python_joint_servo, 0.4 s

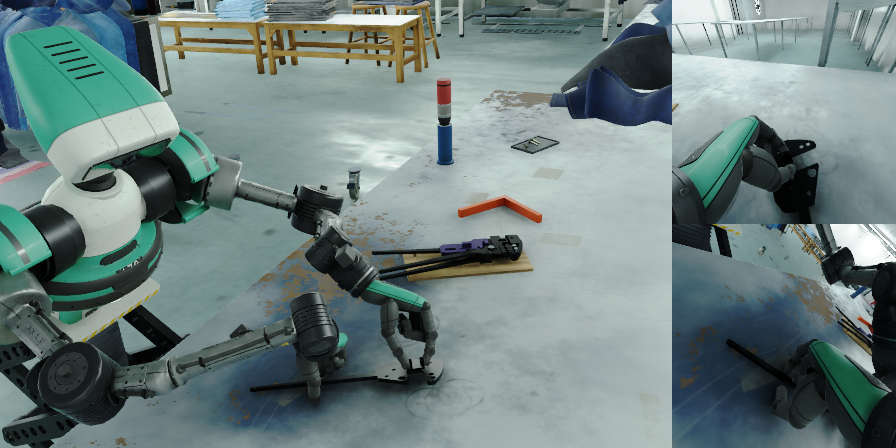R joints 91 18 -57 65 97 -98 -77, 587 -28 -4, 0 0 -100, -54 84 0, 9, tips 18 30 107, 17 64 108, 6 44 74, -10 40 66, -21 39 60. L joints 86 31 -62 96 26 -77 106, 719 66 35, 38 -43 -82, -78 -62 -4, 7, tips 15 -31 124, 16 -62 125, 7 -45 63, -10 -43 56, -22 -41 51. Torso joints 80. Base. Camera 1145 -753 720, -50 75 -43, 85 52 -9
right.servo_j([1.589, 0.306, -0.988, 1.139, 1.700, -1.713, -1.345])
right.gripper.move(0.009)
right.move_thumb(0.018, 0.030, 0.107)
right.move_index(0.017, 0.064, 0.108)
right.move_middle(0.006, 0.044, 0.074)
right.move_ring(-0.010, 0.040, 0.066)
right.move_little(-0.021, 0.039, 0.060)
left.servo_j([1.499, 0.537, -1.088, 1.678, 0.448, -1.352, 1.851])
left.gripper.move(0.007)
left.move_thumb(0.015, -0.031, 0.124)
left.move_index(0.016, -0.062, 0.125)
left.move_middle(0.007, -0.045, 0.063)
left.move_ring(-0.010, -0.043, 0.056)
left.move_little(-0.022, -0.041, 0.051)
torso.move(0.080)
base.move(0.000, 0.000, 0.000)

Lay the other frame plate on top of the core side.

right.servo_j([1.584, 0.309, -0.989, 1.142, 1.698, -1.710, -1.348])
right.gripper.move(0.004)
right.move_thumb(0.018, 0.033, 0.106)
right.move_index(0.018, 0.061, 0.107)
left.servo_j([1.500, 0.537, -1.087, 1.678, 0.450, -1.353, 1.849])
left.gripper.move(0.000)
left.move_thumb(0.017, -0.047, 0.119)
left.move_index(0.017, -0.047, 0.120)
left.move_ring(-0.011, -0.042, 0.056)
left.move_little(-0.021, -0.042, 0.052)
